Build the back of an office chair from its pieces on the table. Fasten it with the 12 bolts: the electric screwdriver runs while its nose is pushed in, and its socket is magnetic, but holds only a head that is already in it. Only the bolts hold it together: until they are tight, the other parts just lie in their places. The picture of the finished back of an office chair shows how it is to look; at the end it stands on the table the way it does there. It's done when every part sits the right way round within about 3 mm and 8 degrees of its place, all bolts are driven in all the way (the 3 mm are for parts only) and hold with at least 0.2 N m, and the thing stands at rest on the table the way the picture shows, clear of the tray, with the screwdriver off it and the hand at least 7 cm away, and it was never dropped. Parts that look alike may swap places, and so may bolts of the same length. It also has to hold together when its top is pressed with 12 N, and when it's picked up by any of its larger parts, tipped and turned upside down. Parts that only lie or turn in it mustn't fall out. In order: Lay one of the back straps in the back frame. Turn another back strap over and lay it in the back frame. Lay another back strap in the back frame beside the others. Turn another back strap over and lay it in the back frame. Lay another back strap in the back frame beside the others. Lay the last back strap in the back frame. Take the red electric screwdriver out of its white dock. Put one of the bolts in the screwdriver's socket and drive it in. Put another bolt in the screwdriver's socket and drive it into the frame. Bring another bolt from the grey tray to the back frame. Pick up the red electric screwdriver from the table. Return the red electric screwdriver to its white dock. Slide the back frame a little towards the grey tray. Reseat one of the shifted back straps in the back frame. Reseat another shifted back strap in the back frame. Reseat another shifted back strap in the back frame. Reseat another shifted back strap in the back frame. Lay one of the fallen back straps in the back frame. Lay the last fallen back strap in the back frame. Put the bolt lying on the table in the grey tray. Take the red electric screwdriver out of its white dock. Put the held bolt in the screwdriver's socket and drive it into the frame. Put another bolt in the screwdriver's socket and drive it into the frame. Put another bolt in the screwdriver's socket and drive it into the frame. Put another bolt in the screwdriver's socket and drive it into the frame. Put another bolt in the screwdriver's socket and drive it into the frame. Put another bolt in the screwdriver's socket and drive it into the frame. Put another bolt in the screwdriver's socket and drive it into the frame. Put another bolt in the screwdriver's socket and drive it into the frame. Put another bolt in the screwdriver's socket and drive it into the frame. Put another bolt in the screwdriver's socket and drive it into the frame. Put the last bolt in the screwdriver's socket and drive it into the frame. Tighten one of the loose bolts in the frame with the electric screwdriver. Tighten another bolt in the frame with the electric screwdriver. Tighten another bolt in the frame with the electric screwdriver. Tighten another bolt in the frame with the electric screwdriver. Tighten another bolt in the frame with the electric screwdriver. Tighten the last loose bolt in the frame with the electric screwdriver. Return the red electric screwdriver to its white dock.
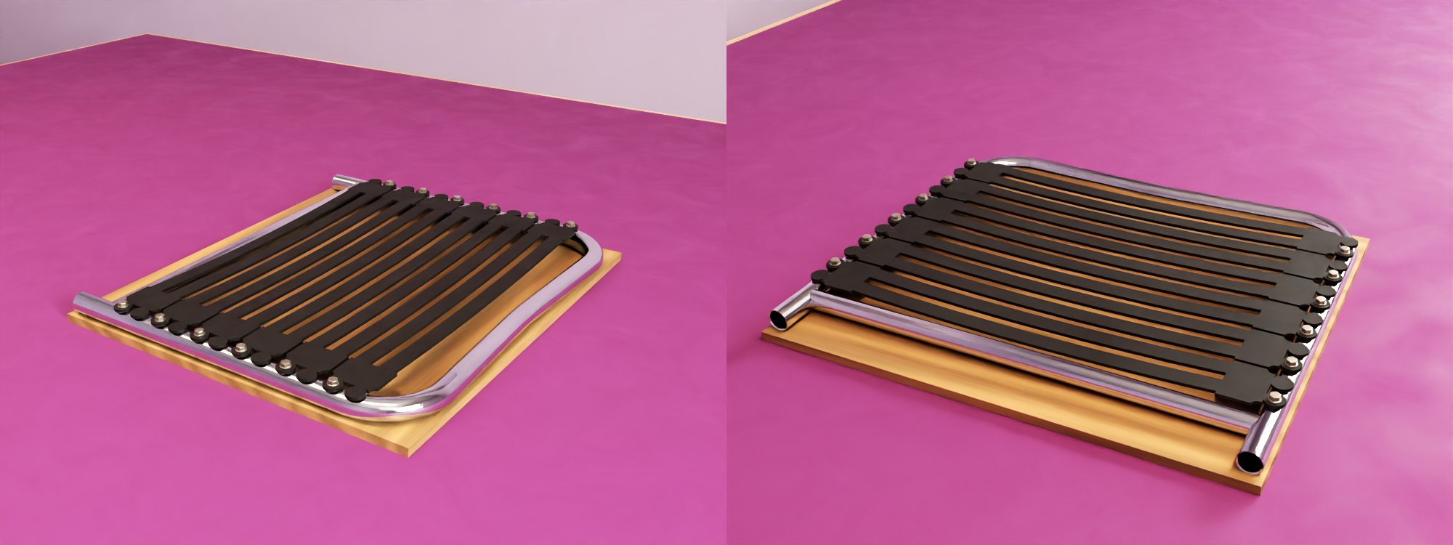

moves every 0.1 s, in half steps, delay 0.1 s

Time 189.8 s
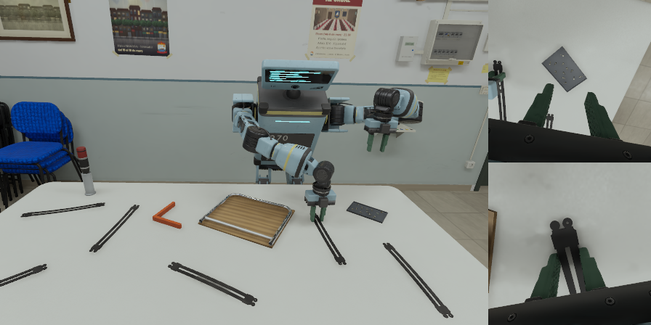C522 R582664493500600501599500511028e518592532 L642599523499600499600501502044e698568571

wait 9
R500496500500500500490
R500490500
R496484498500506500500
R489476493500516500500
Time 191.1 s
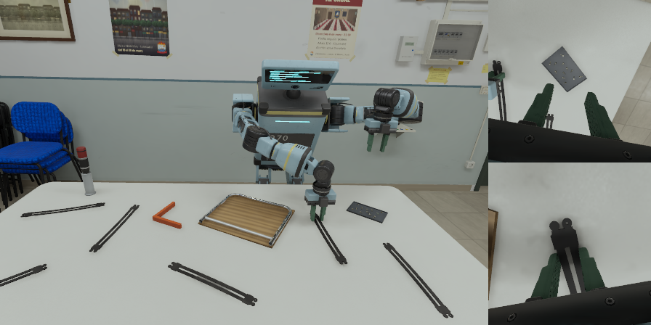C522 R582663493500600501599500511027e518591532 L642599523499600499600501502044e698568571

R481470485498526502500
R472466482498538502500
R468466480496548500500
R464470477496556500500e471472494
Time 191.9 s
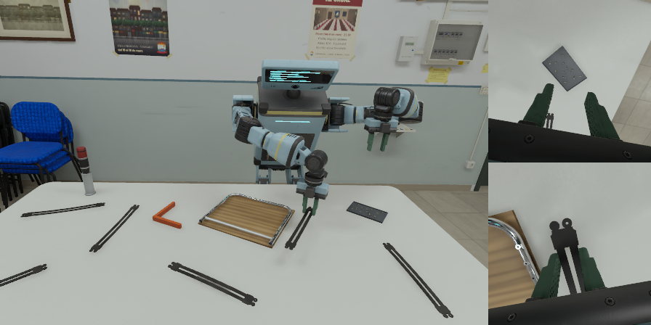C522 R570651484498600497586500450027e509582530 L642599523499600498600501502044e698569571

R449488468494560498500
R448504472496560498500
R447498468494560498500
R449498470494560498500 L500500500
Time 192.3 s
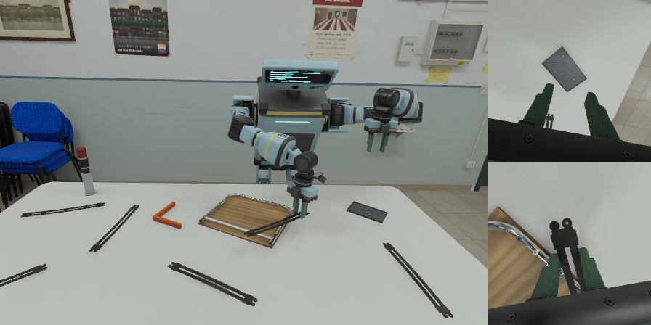C522 R559650478497600494554497416027e503580530 L642599523499600499600501502044e698568571

R449496470492560497500
R451496470492558497500
R449496470494558496500
R449498470494558496500
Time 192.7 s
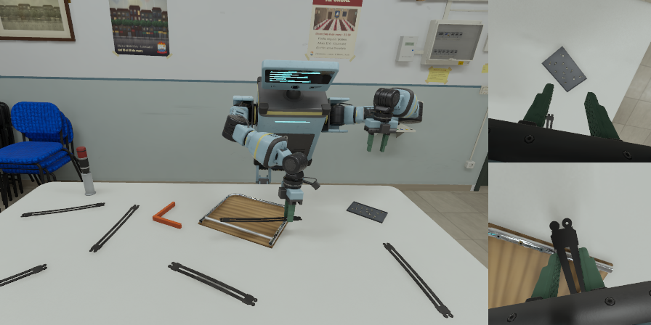C522 R548649471496599491511491401027e497580530 L642599523499600498600501502044e698568571

R452500472494556496500
R460500477494548496500
R469498482496538496500
R479498490496526498500
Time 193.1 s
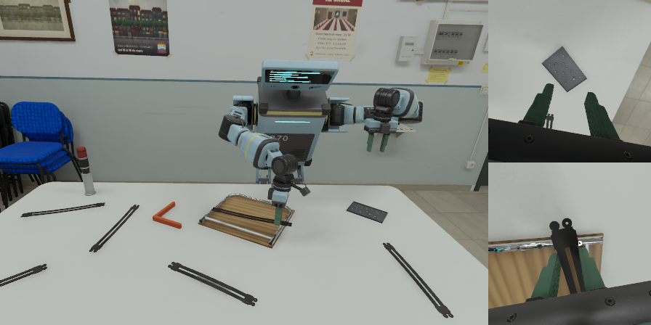C522 R537649464494599489470487405027e493580531 L642599523499600499600501502044e698568571

R490500495498516498500
hold
hold
R500500500
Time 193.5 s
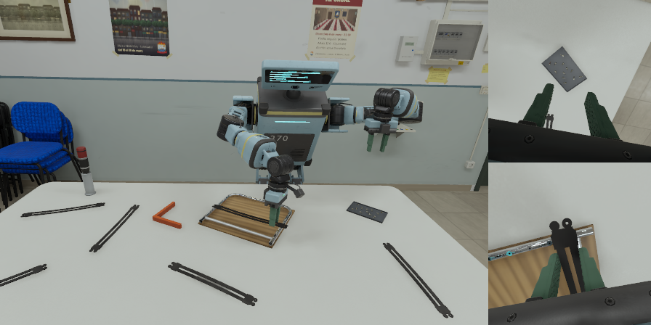C522 R534649463494599488457487411027e492580531 L642599523499600499600501502044e698568571

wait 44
R496504500
R492510503
R485518509500502500500
R477524514
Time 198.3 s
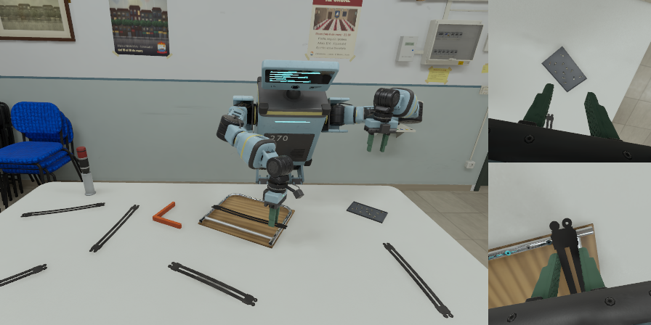C522 R533650463494599488457487411027e491581531 L642599523499600499600501502044e698568571

R475532514
R477534514500502500500
R481530512
R485522507
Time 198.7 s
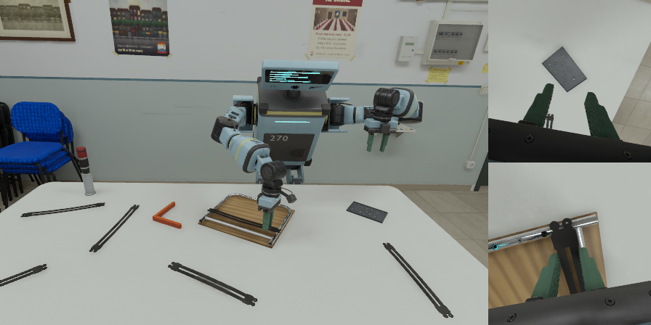C522 R528656466494599488456486411027e485583532 L642599523499600499600501502044e698568571

R492514503
R498508500
R500504500
hold
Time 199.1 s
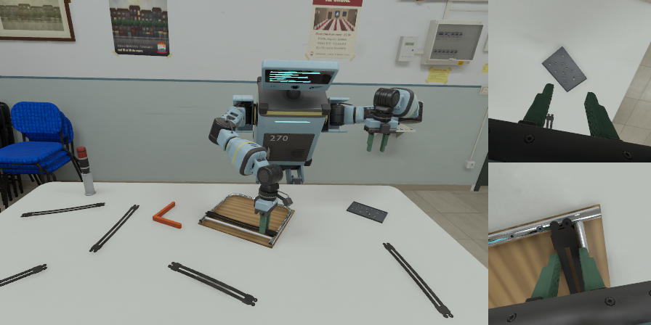C522 R526660467494599487456486411027e483584532 L642599523499600498600501502044e698568571

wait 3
R500504500500500500514
R500504500500500500506
hold
hold
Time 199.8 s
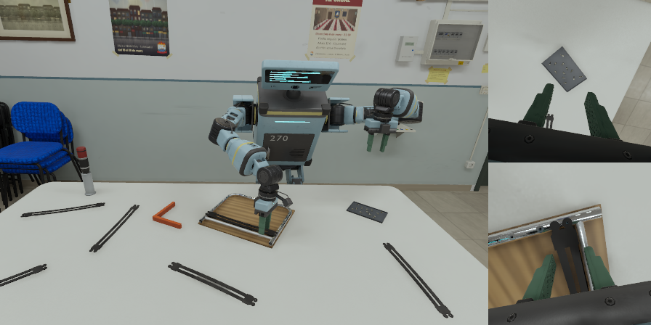C522 R526660467495599488455487412036e483585532 L642599523499600499600501502044e698568571

hold
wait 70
R500498500
R500492500
R500482498
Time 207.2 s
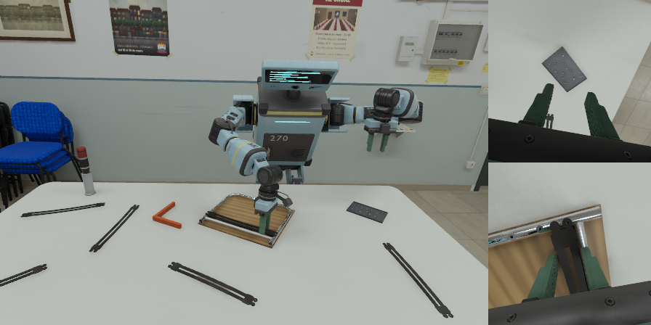C522 R526660467494599488455486412033e483585532 L642599523499600499600501502044e698568571

R500472498
R500466500
R500466500
R502472500
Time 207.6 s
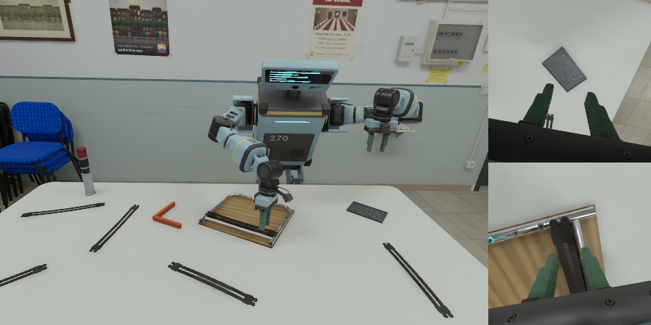C522 R526654467494599488455486412033e482582533 L642599523499600499600501502044e698568571

R502478500
R500488500
hold
hold
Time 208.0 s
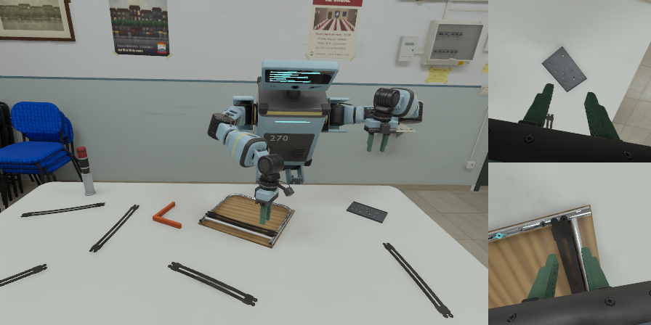C522 R526650467494599487455486412033e482579533 L642599523499600499600501502044e698568571

R500500500
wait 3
B506496500
B518490500
B530483500
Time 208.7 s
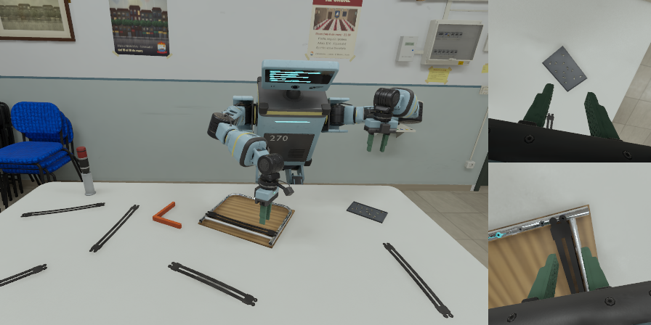C522 R526649465494599487456486412033e481579532 L641599522499600498600501502044e698568571

B539476499
B546472499
B550470499
R500500500 B551470499
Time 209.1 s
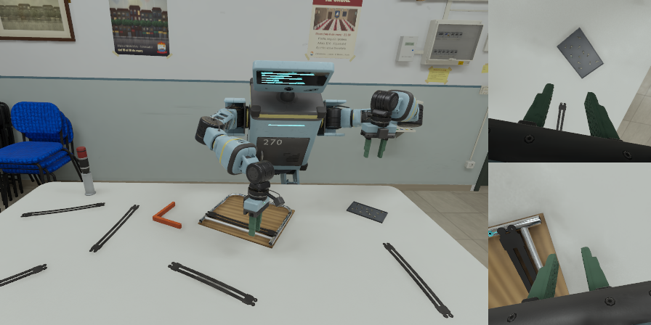C522 R514649447494599487455486412033e472579516 L630599503499600498600501501044e688568554

B548472499
B542475500
B533480500
B523487500
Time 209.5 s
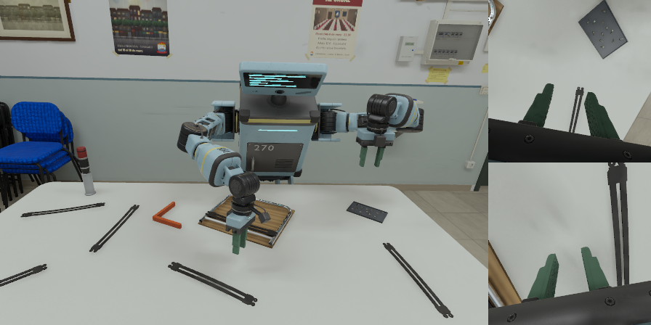C522 R502650426495599488455487412033e459579495 L618599481499600499600501501044e676568532

B511494500
hold
hold
hold
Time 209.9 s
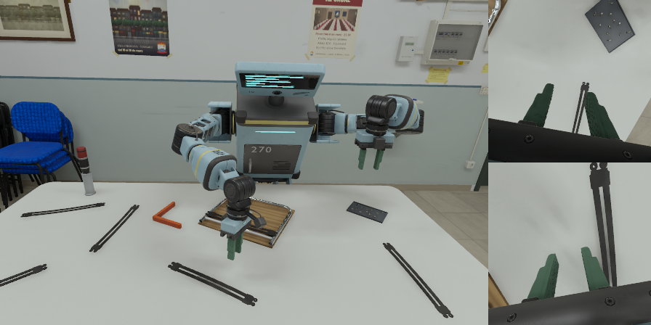C522 R500649422494599488455487412033e456579488 L616599478499600499600501501044e672568526

hold
hold
hold
hold
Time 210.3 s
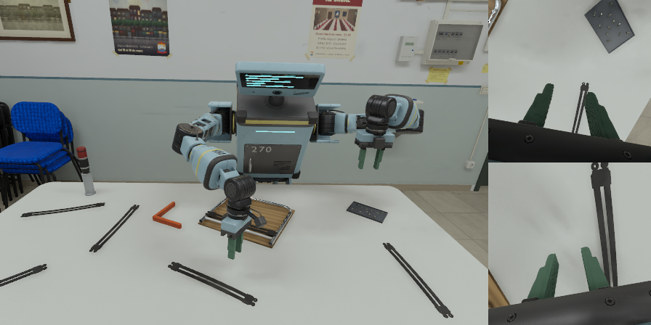C522 R500650422494599488455486412033e456579488 L616599478499600499600501501044e672568526

hold
hold
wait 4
R500500500500500500511
R496494506 L504506496
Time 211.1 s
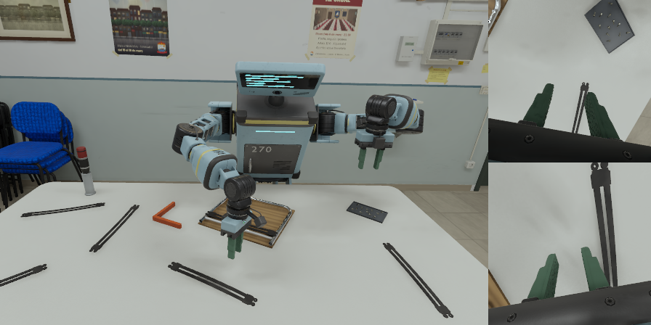C522 R500649422494599488455486412034e456579488 L616599478499600499600501501044e672568526

R493486515 L509516489
R484472529502500500500 L515532483500498500500
R478462546504500498500 L520546474
R468450557504500498500 L527562466500498500500
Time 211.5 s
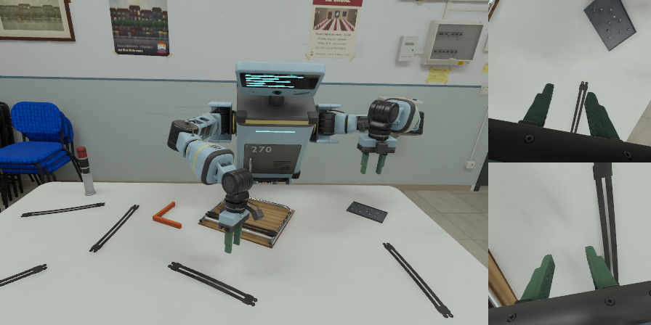C522 R497645427495599488455487412044e452577490 L618604475499600499600501502044e673570526

R459444563506500498500 L533576457
R455440568506500498500 L535580455498498500500
R455440570506500498500 L533578455498496500500e502522498
R456438572506500498500 L534580453
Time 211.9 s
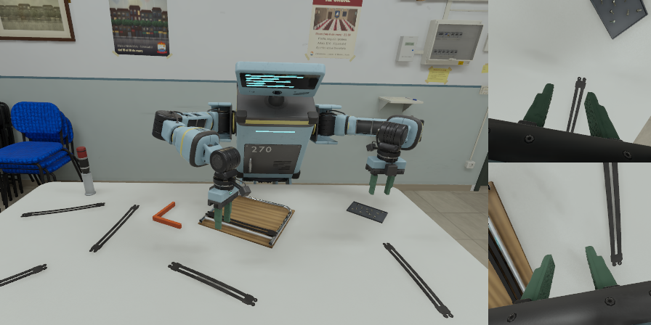C522 R488633441497600491455491411044e436569497 L625621465499600499600501504044e673577526

R456438572508500497500e442468551 L534582447498498500500
R456432572 L534586445498498500500
R455428570506500500500 L534584449498496498500
R453432570508500497500 L533576457
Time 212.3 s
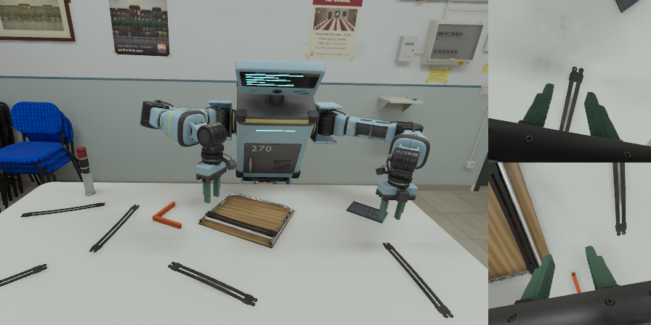C522 R479618457498600494455494411044e423563509 L633639454499600498600501506044e672581523

R453436570508500497500 L527562462498498500500
R459444565 L520546472
R466450557506500500500 L511530483
R477460542 L505516492
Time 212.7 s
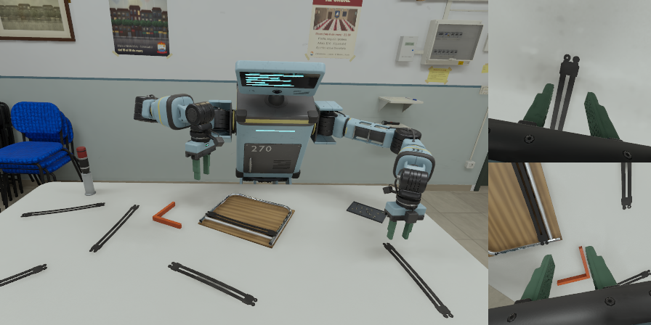C522 R469605471500600498455498411044e412561521 L639652447499600498600501507044e669587519

R486474525504500500500 L502506496
R493486513
hold
hold
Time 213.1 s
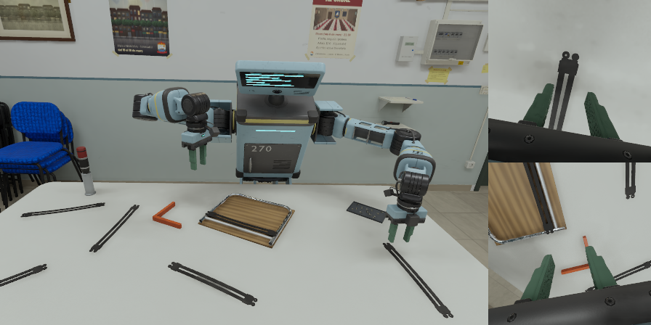C522 R466600476500600500455500411044e409560526 L639653446499600498600501507044e668588519

hold
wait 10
L500504494
L499512488500498500500
L496520476502498500500
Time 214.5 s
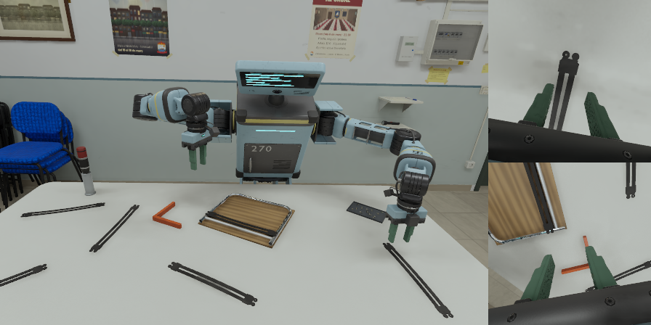C522 R466600476500600500455500411044e409560526 L639653446499600497600501507044e668588518

L497526468
L493532464
L493534468500498498500
L496530476
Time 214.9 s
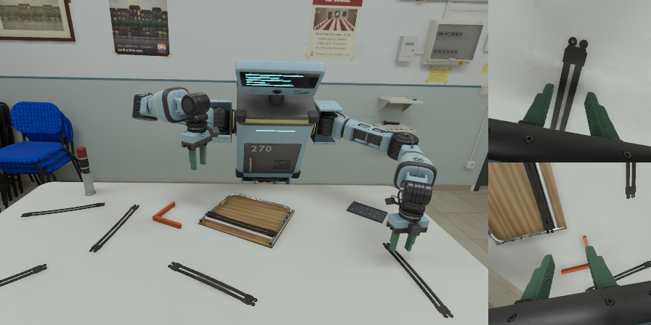C522 R466600476500600501455500411044e409560526 L638659440499600499600501508044e662591513

L501522484
L501514492500500500500
L500508498
hold
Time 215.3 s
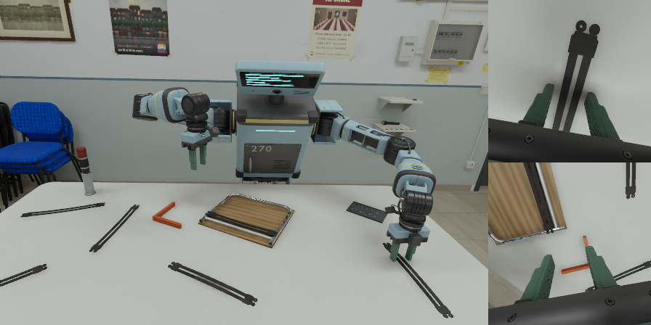C522 R466600476500600501455500411044e409560526 L638664436500600499600500509044e658593509

L500500500
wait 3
L500500500500500500496
hold
L500500500500500500496
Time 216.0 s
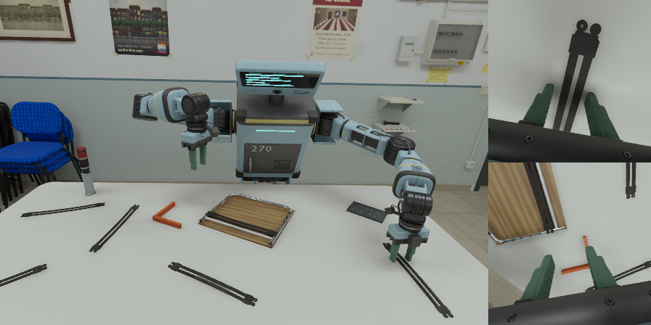C522 R466600476500600501455500411044e409560526 L638665436500600499600500509043e658594509

L500500500500500500496
hold
L500500500500500500496
hold
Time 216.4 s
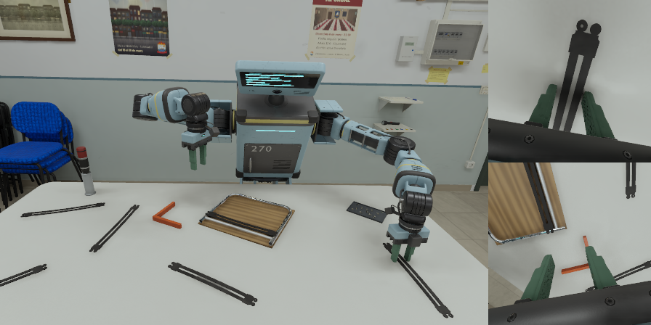C522 R466600476500600501455500411044e409560526 L638665436500600499600500509036e658594509

L500500500500500500496
hold
L500500500500500500496
hold
